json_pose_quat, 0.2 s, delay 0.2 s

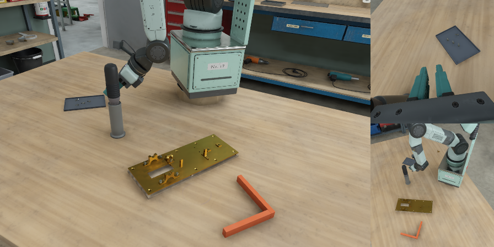R 367 101 106, 68 -26 -69, -36 -93 0, 18. Camera 400 960 506, -28 -80 -53, -95 31 4
{"arm": {"position": [0.367, 0.101, 0.106], "rotation": [0.073, 0.903, -0.166, 0.389], "gripper": 0.018}}

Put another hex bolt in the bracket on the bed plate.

{"arm": {"position": [0.412, 0.025, 0.096], "rotation": [0.123, 0.849, -0.221, 0.463]}}
